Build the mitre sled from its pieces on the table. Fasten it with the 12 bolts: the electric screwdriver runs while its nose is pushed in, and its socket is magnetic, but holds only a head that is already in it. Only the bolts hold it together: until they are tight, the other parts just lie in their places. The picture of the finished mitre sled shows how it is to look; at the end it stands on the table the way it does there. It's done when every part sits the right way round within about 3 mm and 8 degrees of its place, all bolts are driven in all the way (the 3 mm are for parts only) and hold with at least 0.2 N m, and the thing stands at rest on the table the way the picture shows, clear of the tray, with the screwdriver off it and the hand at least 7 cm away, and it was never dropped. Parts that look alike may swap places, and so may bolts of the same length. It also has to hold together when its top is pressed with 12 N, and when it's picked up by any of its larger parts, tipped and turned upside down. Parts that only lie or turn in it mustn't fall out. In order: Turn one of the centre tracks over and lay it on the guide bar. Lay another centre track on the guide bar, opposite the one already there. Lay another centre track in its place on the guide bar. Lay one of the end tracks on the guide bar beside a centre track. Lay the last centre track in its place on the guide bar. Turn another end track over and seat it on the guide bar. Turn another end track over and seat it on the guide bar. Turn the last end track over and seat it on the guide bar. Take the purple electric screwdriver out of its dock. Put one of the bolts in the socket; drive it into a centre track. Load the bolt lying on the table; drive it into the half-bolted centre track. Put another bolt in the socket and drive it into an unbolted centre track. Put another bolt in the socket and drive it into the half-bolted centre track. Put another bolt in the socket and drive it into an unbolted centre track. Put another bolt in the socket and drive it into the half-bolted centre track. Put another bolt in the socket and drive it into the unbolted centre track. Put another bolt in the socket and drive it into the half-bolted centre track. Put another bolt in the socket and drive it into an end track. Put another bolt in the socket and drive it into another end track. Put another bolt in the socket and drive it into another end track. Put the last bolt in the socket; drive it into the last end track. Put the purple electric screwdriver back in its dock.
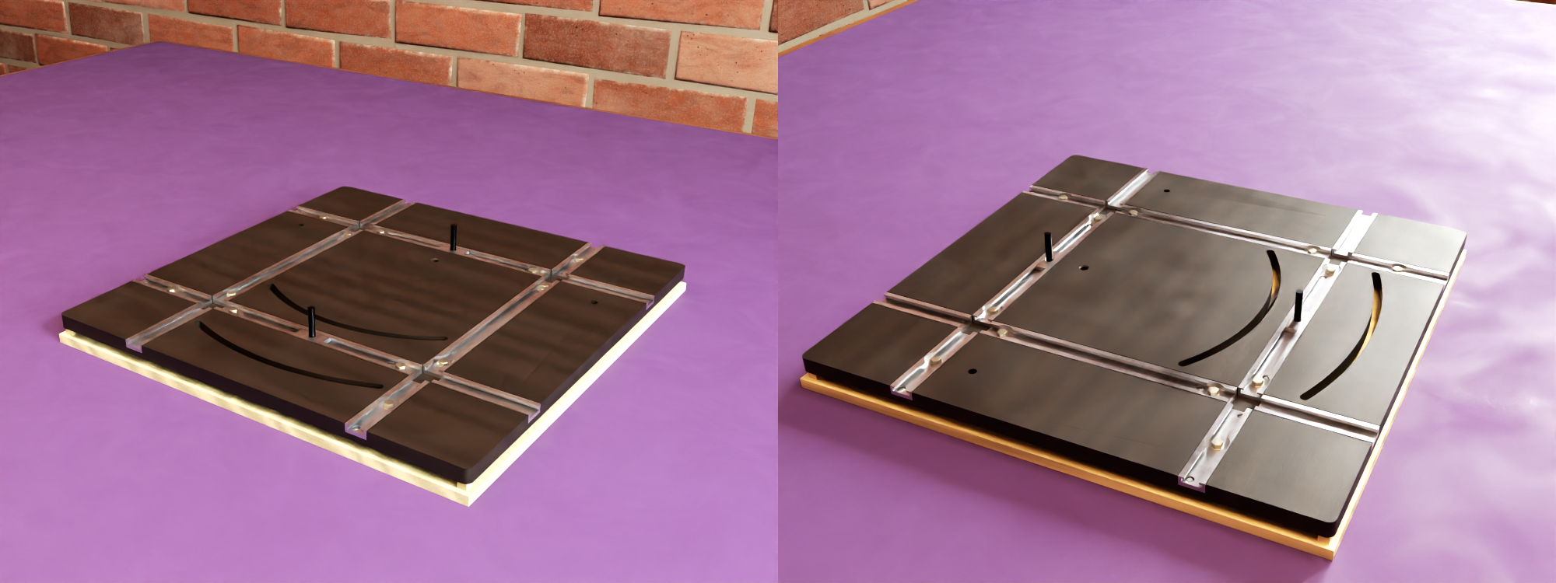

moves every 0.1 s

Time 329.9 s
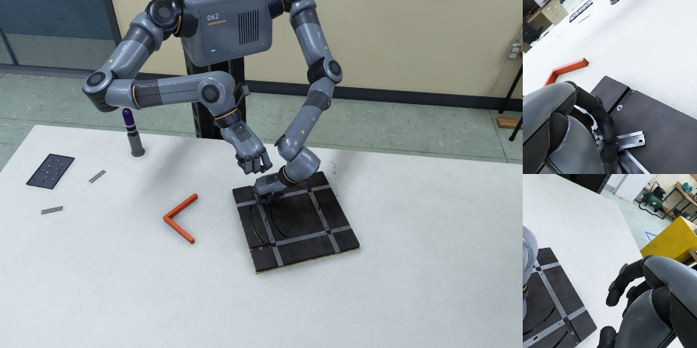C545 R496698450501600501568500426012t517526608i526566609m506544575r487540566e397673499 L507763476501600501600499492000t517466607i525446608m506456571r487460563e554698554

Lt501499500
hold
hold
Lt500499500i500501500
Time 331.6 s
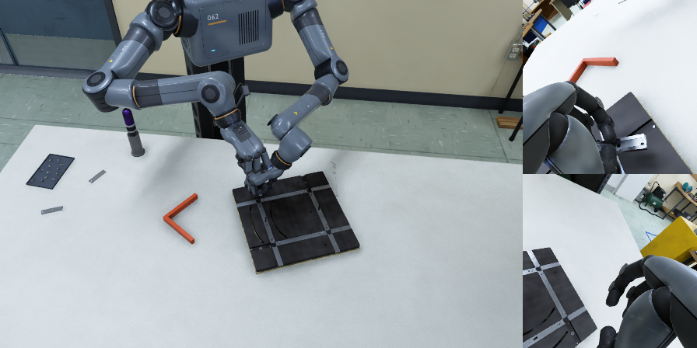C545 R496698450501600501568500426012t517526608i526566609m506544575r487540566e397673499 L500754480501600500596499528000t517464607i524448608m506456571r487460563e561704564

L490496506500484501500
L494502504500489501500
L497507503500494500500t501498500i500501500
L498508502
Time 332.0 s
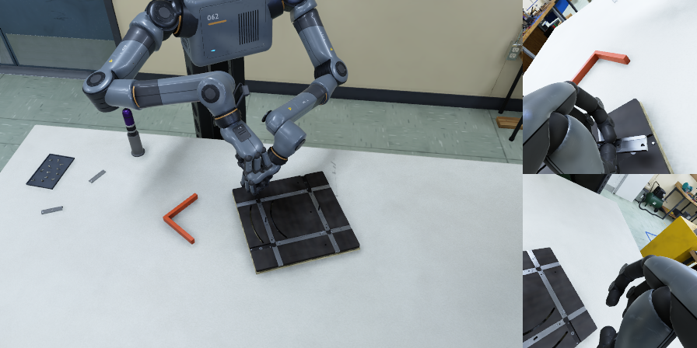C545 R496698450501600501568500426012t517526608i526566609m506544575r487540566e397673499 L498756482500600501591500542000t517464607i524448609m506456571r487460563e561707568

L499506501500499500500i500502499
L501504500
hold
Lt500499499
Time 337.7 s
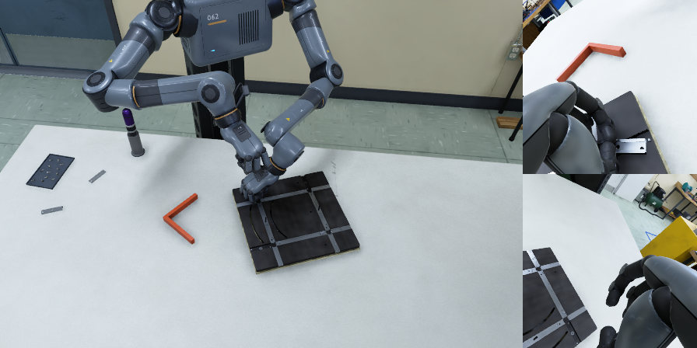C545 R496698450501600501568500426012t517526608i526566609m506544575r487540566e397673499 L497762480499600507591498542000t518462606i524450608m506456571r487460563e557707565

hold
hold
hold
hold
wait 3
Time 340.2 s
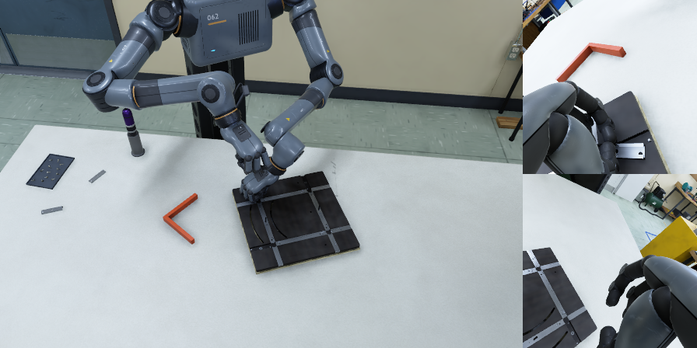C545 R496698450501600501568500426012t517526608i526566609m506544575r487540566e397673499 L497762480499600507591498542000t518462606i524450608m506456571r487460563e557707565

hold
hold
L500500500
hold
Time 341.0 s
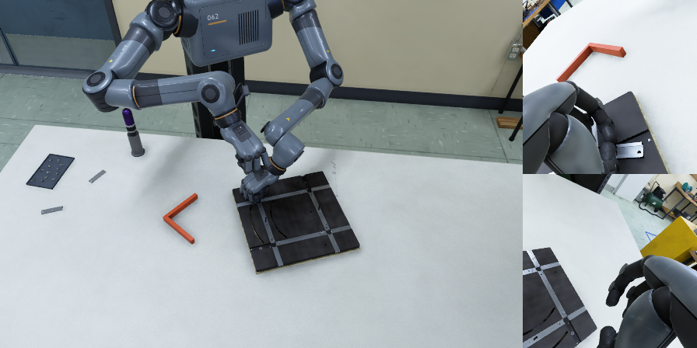C545 R496698450501600501568500426012t517526608i526566609m506544575r487540566e397673499 L497762480499600507591498542000t517462606i524450608m506456571r487460563e557707565

hold
hold
L500500499
hold
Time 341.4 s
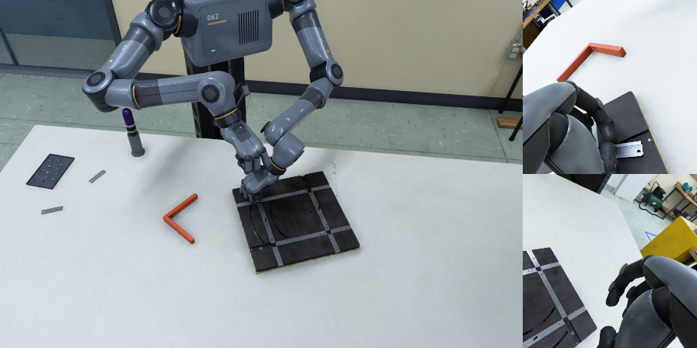C545 R496698450501600501568500426012t517526608i526566609m506544575r487540566e397673499 L497762480499600507591498542000t517462606i524450608m506456571r487460563e557707565

hold
hold
L501501500t500503501i500496501m500500501r500500501
Lt500507501i501489501m500500503r500500503
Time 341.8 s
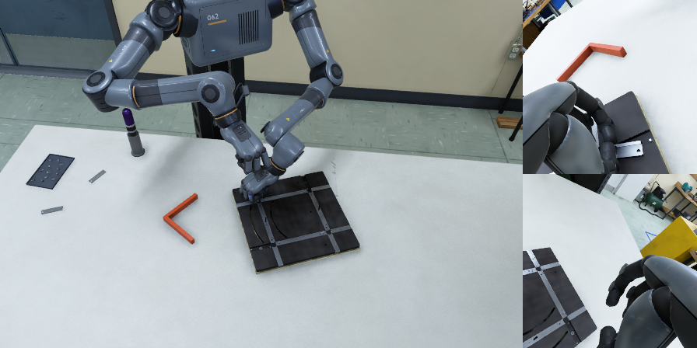C545 R496698450501600501568500426012t517526608i526566609m506544575r487540566e397673499 L497762480499600507591498542000t518462606i524449608m506456571r487460563e557707565

Lt499510501i501486501m500500504r500500504
L500500500t500509501
Lt500507501
hold
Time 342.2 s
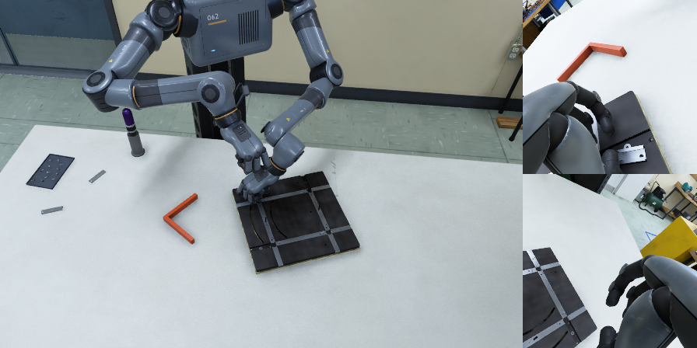C545 R496698450501600501568500426012t517526608i526566609m506544575r487540566e397673499 L497762480499600507591498542009t517472607i526436609m506456575r487460566e557707565

hold
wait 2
Lt499500501
hold
Lt499499501
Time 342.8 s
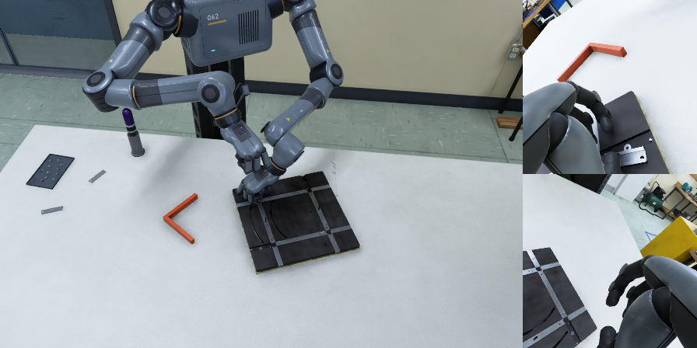C545 R496698450501600501568500426012t517526608i526566609m506544575r487540566e397673499 L497762480499600507591498542011t517473608i526435609m506456575r487460567e557707565

Lt500499500e496504502
hold
hold
hold
hold
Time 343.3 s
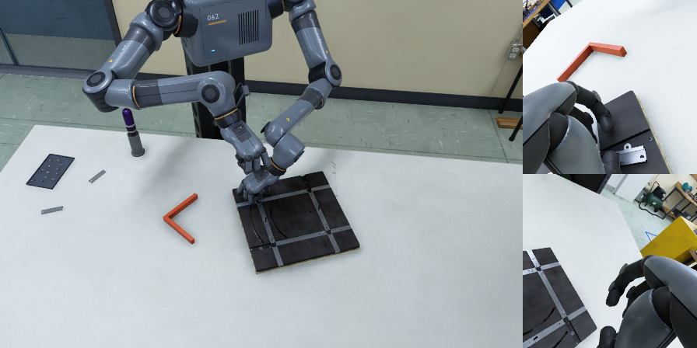C545 R496698450501600501568500426012t517526608i526566609m506544575r487540566e397673499 L497762480499600507591498542010t517472607i526435609m506456575r487460567e556708566

hold
hold
hold
hold
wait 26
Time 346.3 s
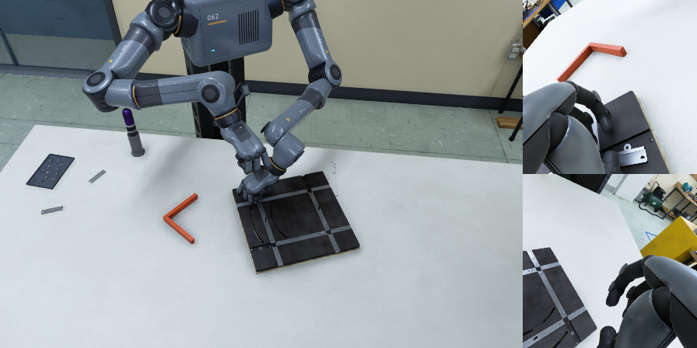C545 R496698450501600501568500426012t517526608i526566609m506544575r487540566e397673499 L497762480499600507591498542010t517472607i526435609m506456575r487460567e556708566

hold
hold
hold
hold
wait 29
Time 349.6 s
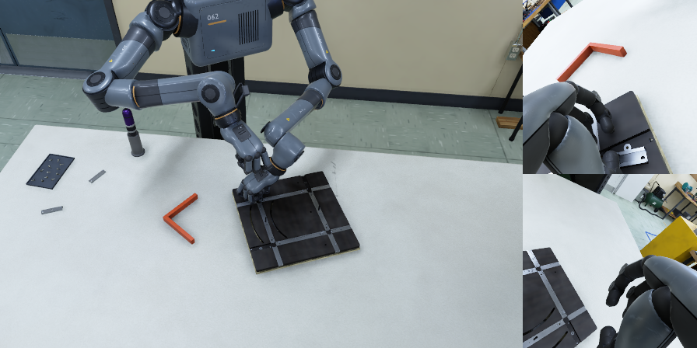C545 R496698450501600501568500426012t517526608i526566609m506544575r487540566e397673499 L497762480499600507591498542010t517472607i526435609m506456575r487460567e556708566

hold
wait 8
L500500500
L500499500
L500497501
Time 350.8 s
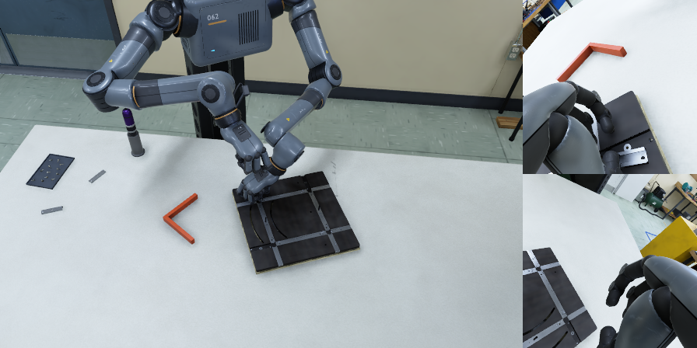C545 R496698450501600501568500426012t517526608i526566609m506544575r487540566e397673499 L497762480499600507591498542010t517472608i526435609m506456575r487460567e556708566

L500496501
L500498500
L500498500
hold
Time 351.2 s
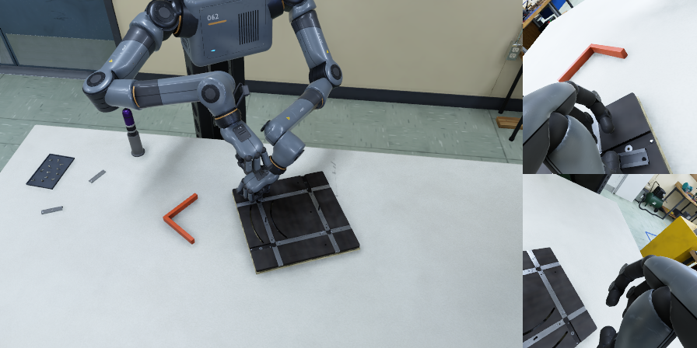C545 R496698450501600501568500426012t517526608i526566609m506544575r487540566e397673499 L497761480499600507591498542010t517472608i526435609m506456575r487460567e556708566

hold
hold
hold
hold
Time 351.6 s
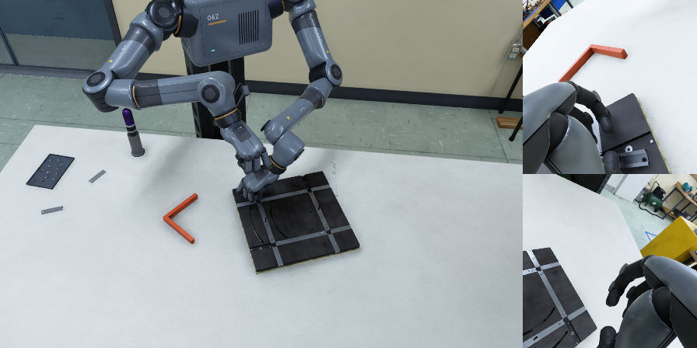C545 R496698450501600501568500426012t517526608i526566609m506544575r487540566e397673499 L497761480499600507591498542010t517472608i526435609m506456575r487460567e557708566

hold
hold
hold
hold
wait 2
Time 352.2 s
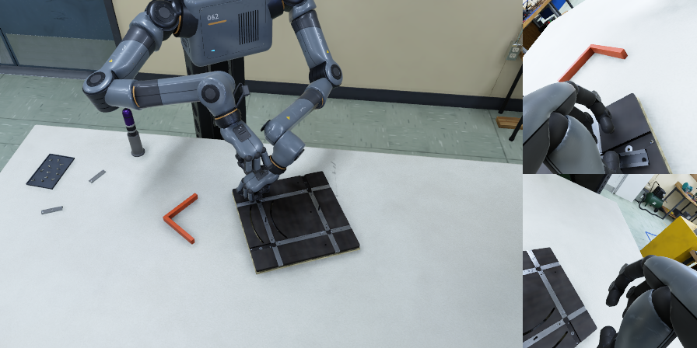C545 R496698450501600501568500426012t517526608i526566609m506544575r487540566e397673499 L497761480499600507591498542010t517472608i526435609m506456575r487460567e557708566

hold
hold
hold
hold
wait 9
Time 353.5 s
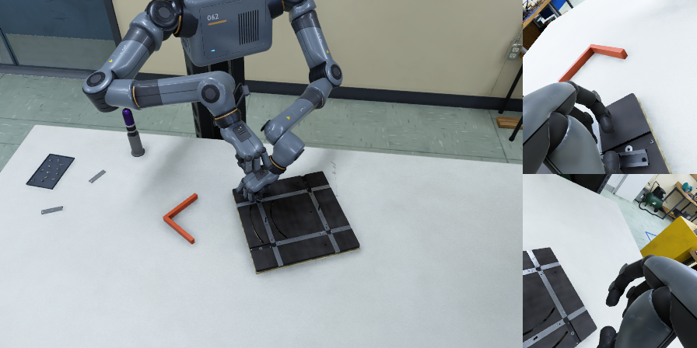C545 R496698450501600501568500426012t517526608i526566609m506544575r487540566e397673499 L497761480499600507591498542010t517472608i526435609m506456575r487460567e557708566

hold
hold
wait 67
Lt500501500i500499500
L500499500
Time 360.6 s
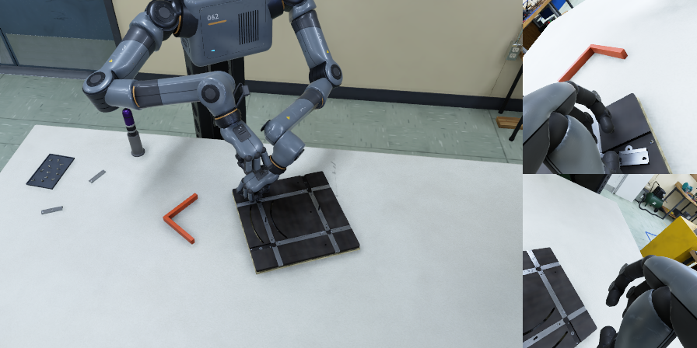C545 R496698450501600501568500426012t517526608i526566609m506544575r487540566e397673499 L497761480499600507591498542010t517473608i526435609m506456575r487460567e557708566

L500497500500501500500i500499500
L502496500499504500500
L504495499498507500500
L506496498497511500500
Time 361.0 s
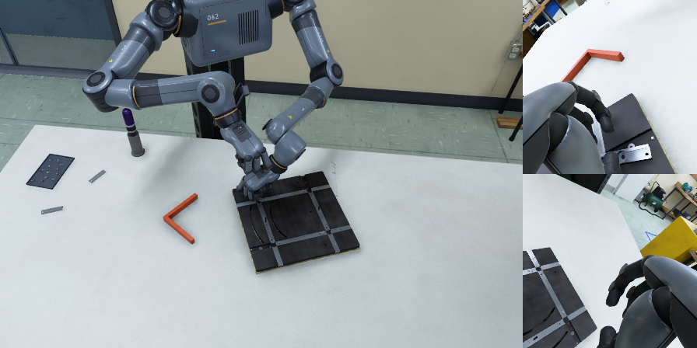C545 R496698450501600501568500426012t517526608i526566609m506544575r487540566e397673499 L498759480499600505594499534011t517473608i526434609m506456575r487460567e557707565

L507497498496514500500
L506499499497512499500
L504499499498508500500
L502499500499504500500
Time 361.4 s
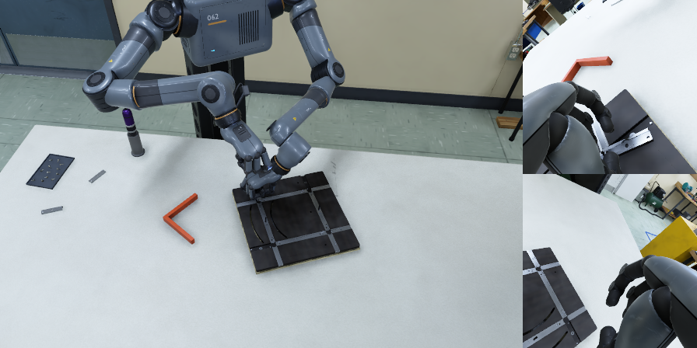C545 R496698450501600501568500426012t517526608i526566609m506544575r487540566e397673499 L500759479500600501598500519011t517473608i526434609m506456575r487460567e558704563

hold
hold
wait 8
L500501501
L500503501
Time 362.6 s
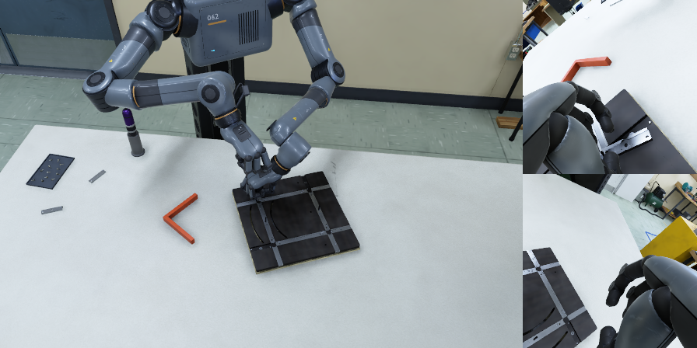C545 R496698450501600501568500426012t517526608i526566609m506544575r487540566e397673499 L500759479500600501598500519011t517473608i526434609m506456575r487460567e558704563

L500504500
L499505500
L499505500
L500505500
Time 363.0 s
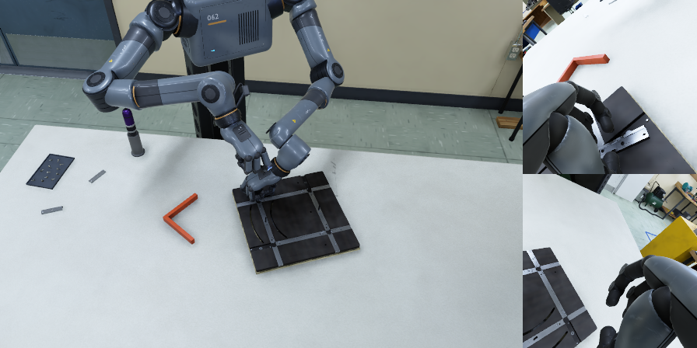C545 R496698450501600501568500426012t517526608i526566609m506544575r487540566e397673499 L500761479500600501598500519011t517473608i526434609m506456575r487460567e557705563

L501505500
L500506500
L500505500
L500500500
hold
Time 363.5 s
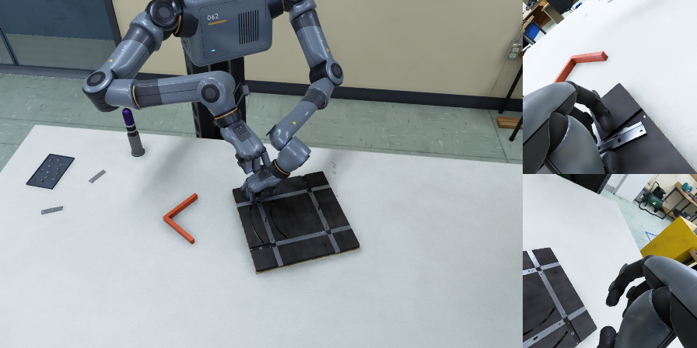C545 R496698450501600501568500426012t517526608i526566609m506544575r487540566e397673499 L500763479500600501598500519011t517473607i526434609m506456575r487460567e557705563

Li500499500
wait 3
Lt500499500i500501500
Lt500495500i499505500
L500501500
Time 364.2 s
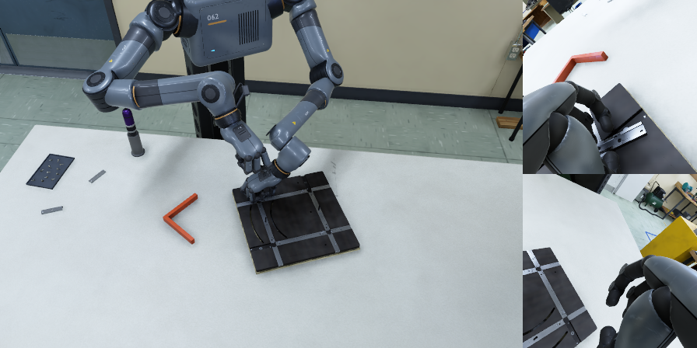C545 R496698450501600501568500426012t517526608i526566609m506544575r487540566e397673499 L500763479500600501598500519008t517471607i526436609m506456575r487460567e557705563

Li499505500
Li499505500
hold
Lt500499500i499505500
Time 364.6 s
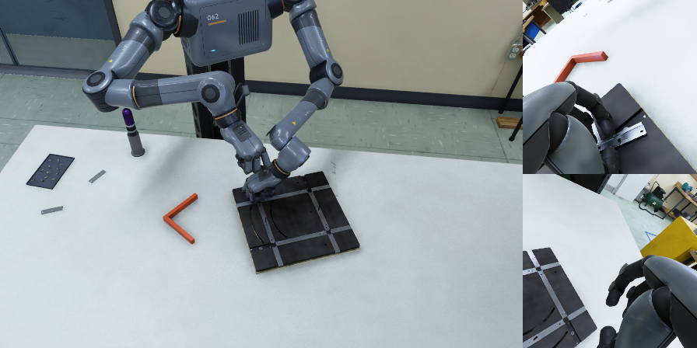C545 R496698450501600501568500426012t517526608i526566609m506544575r487540566e397673499 L500763479500600501598500519003t517468607i525441609m506456575r487460567e556705563

Lt500498500i499505500
Lt500497500
Lt500501500i500500499
L500501500t501498500i500502499m500500498r500500499
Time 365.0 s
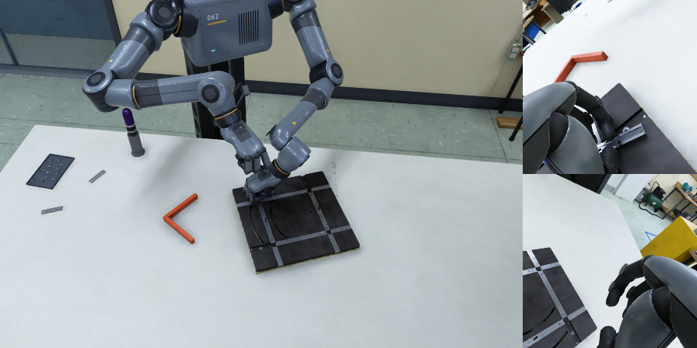C545 R496698450501600501568500426012t517526608i526566609m506544575r487540566e397673499 L500763479500600501598500519000t517467607i525445609m506456575r487460567e557705563

Lm500500497r500500498
Lr500500497
Lt500499500m500500498
Li500502499m500500498
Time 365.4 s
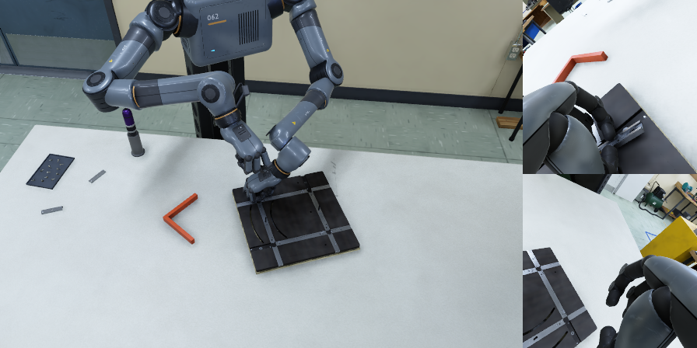C545 R496698450501600501568500426012t517526608i526566609m506544575r487540566e397673499 L500763479500600501598500519000t518466607i525445609m506456572r487460564e556705563

Lt500499500r500500499
hold
hold
Lt500499500i500501500
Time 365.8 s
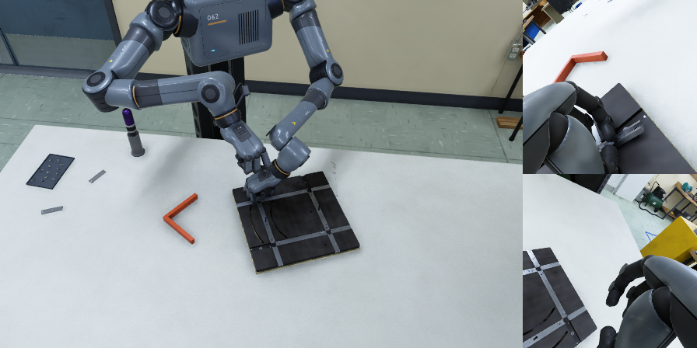C545 R496698450501600501568500426012t517526608i526566609m506544575r487540566e397673499 L500763479500600501598500519000t518465607i525447608m506456571r487460563e556705563

hold
hold
Lt500499500i500501500
hold
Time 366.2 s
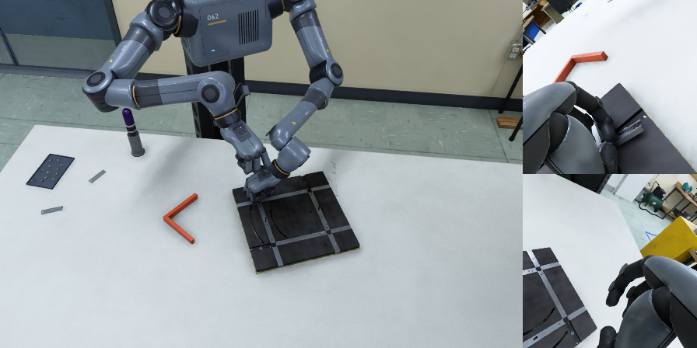C545 R496698450501600501568500426012t517526608i526566609m506544575r487540566e397673499 L500763479500600501598500519000t518465607i524447608m506456570r487460563e556705563

hold
Li500501500
hold
hold
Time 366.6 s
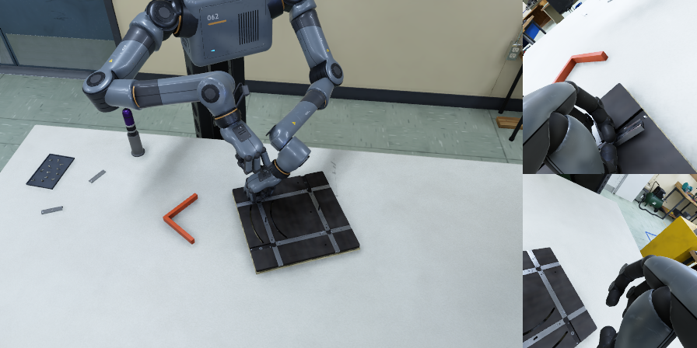C545 R496698450501600501568500426012t517526608i526566609m506544575r487540566e397673499 L500763479500600501598500519000t518464607i524448608m506456570r487460563e556705562

Lt500499500
hold
hold
hold
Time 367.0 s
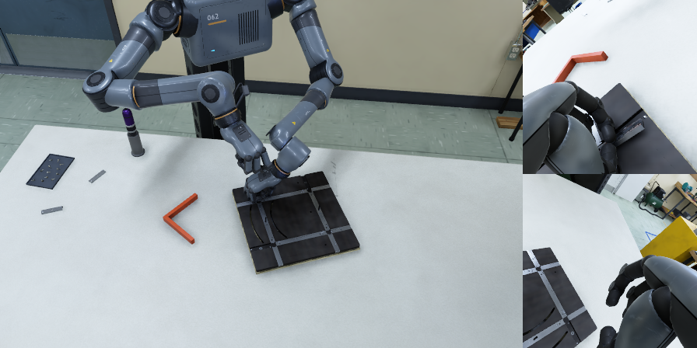C545 R496698450501600501568500426012t517526608i526566609m506544575r487540566e397673499 L500763479500600501598500519000t518464607i524448608m506456570r487460563e556705562

Li500501500
hold
hold
hold
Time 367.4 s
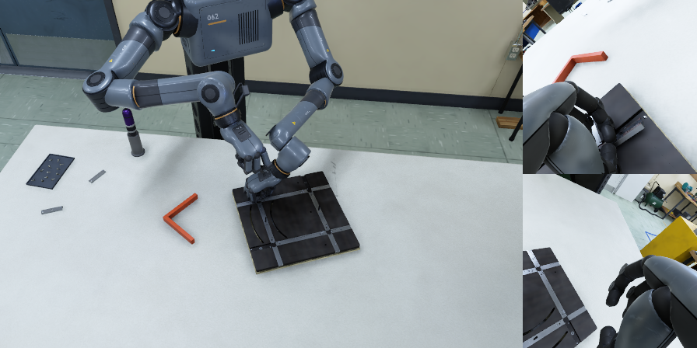C545 R496698450501600501568500426012t517526608i526566609m506544575r487540566e397673499 L500763479500600501598500519000t518464607i524449608m506456570r487460563e556705562

Lt500499500
hold
hold
hold
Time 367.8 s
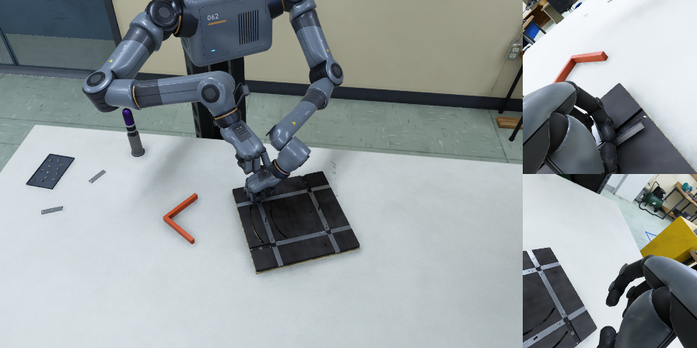C545 R496698450501600501568500426012t517526608i526566609m506544575r487540566e397673499 L500763479500600501598500519000t518463607i524449608m506456570r487460563e556705562

hold
hold
hold
hold
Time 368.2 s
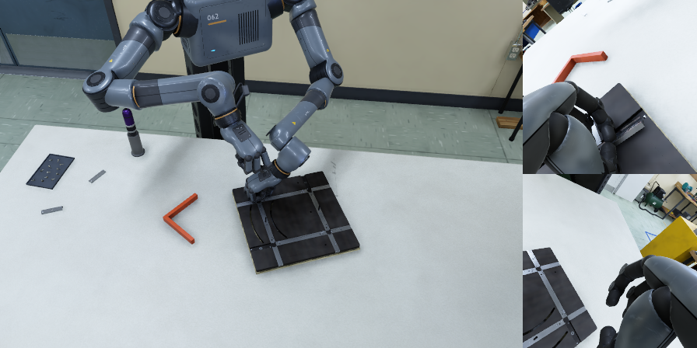C545 R496698450501600501568500426012t517526608i526566609m506544575r487540566e397673499 L500763479500600501598500519000t518463607i524449607m506456570r487460563e556705563

hold
hold
hold
hold
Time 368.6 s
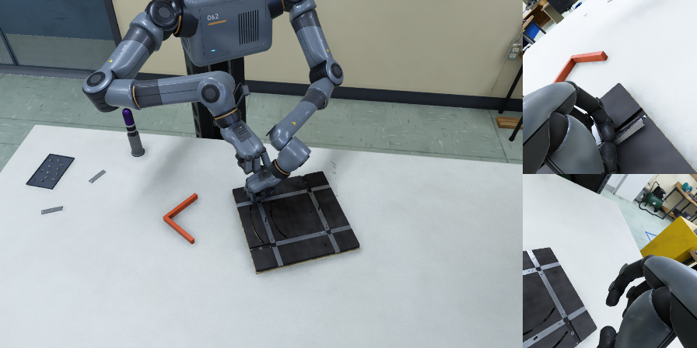C545 R496698450501600501568500426012t517526608i526566609m506544575r487540566e397673499 L500763479500600501598500519000t518463607i524449608m506456570r487460563e556705563

hold
hold
hold
hold
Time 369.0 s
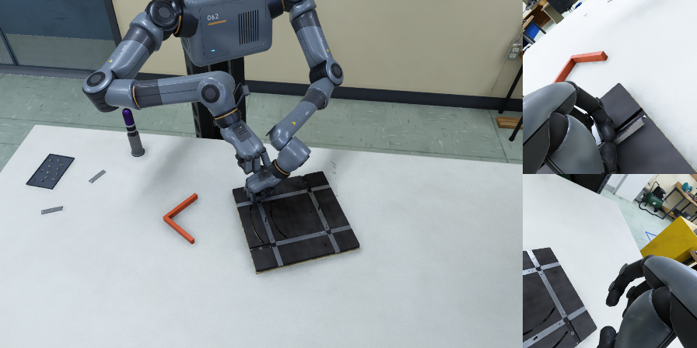C545 R496698450501600501568500426012t517526608i526566609m506544575r487540566e397673499 L500763479500600501598500519000t518463607i524449608m506456570r487460563e556705563

hold
hold
hold
hold
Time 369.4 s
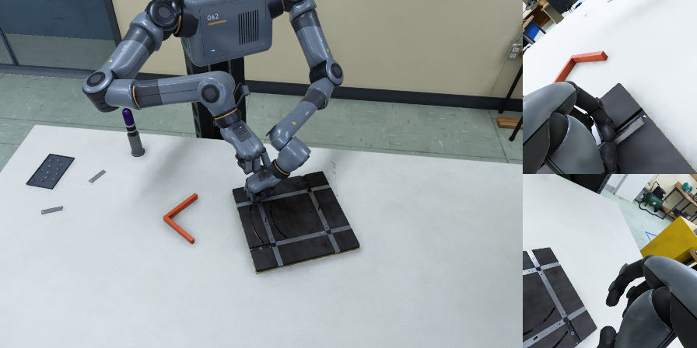C545 R496698450501600501568500426012t517526608i526566609m506544575r487540566e397673499 L500763479500600501598500519000t518463607i524449608m506456570r487460563e556705563

hold
hold
hold
hold
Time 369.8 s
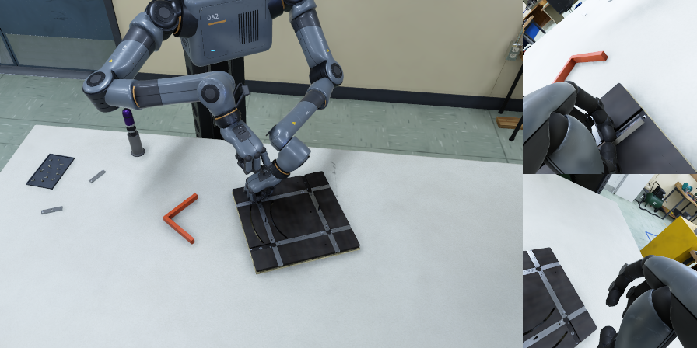C545 R496698450501600501568500426012t517526608i526566609m506544575r487540566e397673499 L500763479500600501598500519000t518463607i524449608m506456570r487460563e556705563

hold
hold
hold
hold
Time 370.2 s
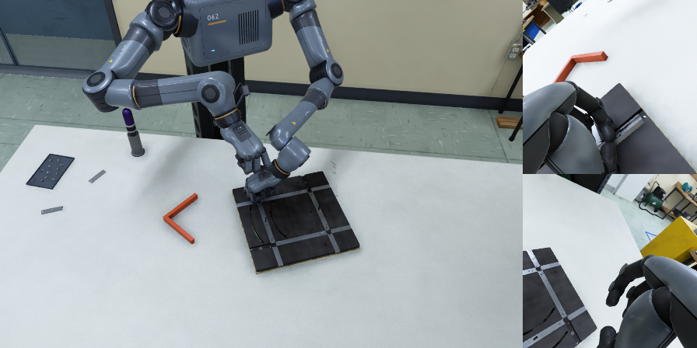C545 R496698450501600501568500426012t517526608i526566609m506544575r487540566e397673499 L500763479500600501598500519000t518463607i524449608m506456570r487460563e556705563

hold
hold
hold
hold
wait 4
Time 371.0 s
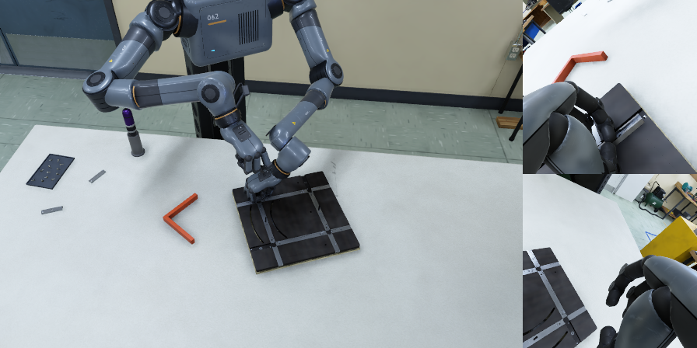C545 R496698450501600501568500426012t517526608i526566609m506544575r487540566e397673499 L500763479500600501598500519000t518463607i524449608m506456570r487460563e556705563

hold
hold
hold
hold
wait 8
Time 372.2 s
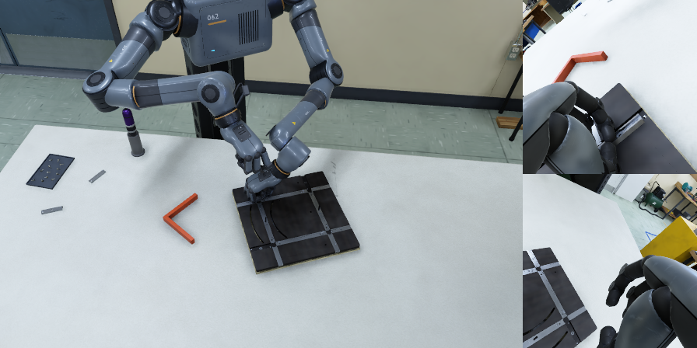C545 R496698450501600501568500426012t517526608i526566609m506544575r487540566e397673499 L500763479500600501598500519000t518463607i524449608m506456570r487460563e556705563

hold
hold
hold
hold
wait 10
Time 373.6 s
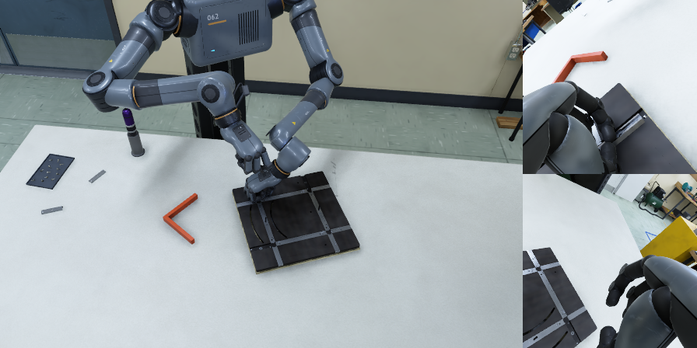C545 R496698450501600501568500426012t517526608i526566609m506544575r487540566e397673499 L500763479500600501598500519000t518463607i524449608m506456570r487460563e556705563

hold
hold
hold
hold
hold
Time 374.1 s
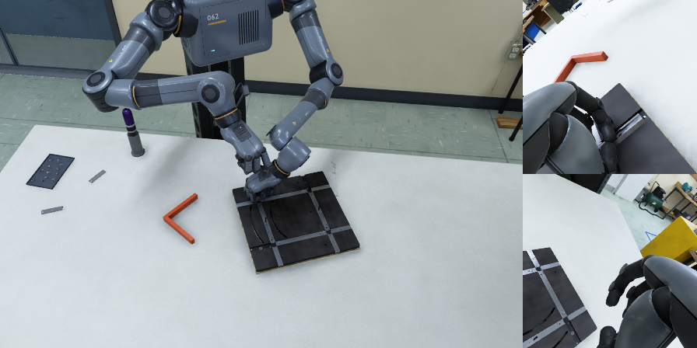C545 R496698450501600501568500426012t517526608i526566609m506544575r487540566e397673499 L500763479500600501598500519000t518463607i524449608m506456570r487460563e556705563

hold
hold
hold
hold
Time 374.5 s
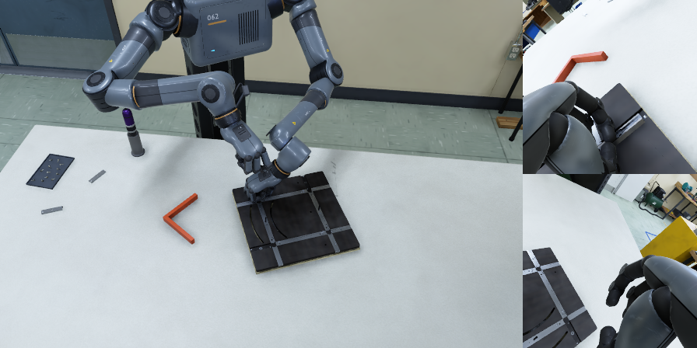C545 R496698450501600501568500426012t517526608i526566609m506544575r487540566e397673499 L500763479500600501598500519000t518463607i524449608m506456570r487460563e556705563

hold
hold
hold
hold
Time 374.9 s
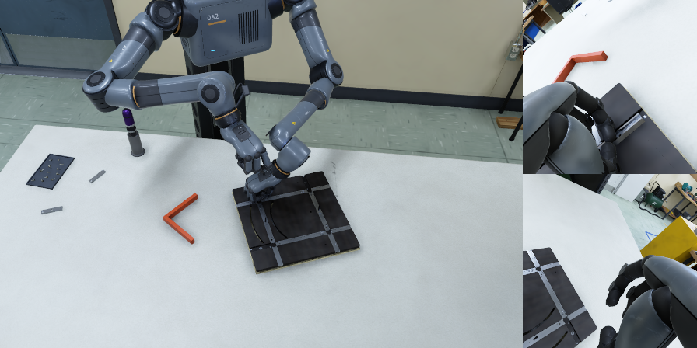C545 R496698450501600501568500426012t517526608i526566609m506544575r487540566e397673499 L500763479500600501598500519000t518463607i524449608m506456570r487460563e556705563

hold
hold
hold
hold
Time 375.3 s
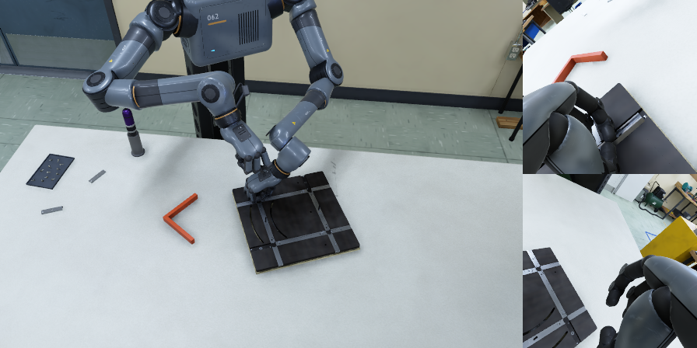C545 R496698450501600501568500426012t517526608i526566609m506544575r487540566e397673499 L500763479500600501598500519000t518463607i524449608m506456570r487460563e556705563

hold
hold
hold
hold
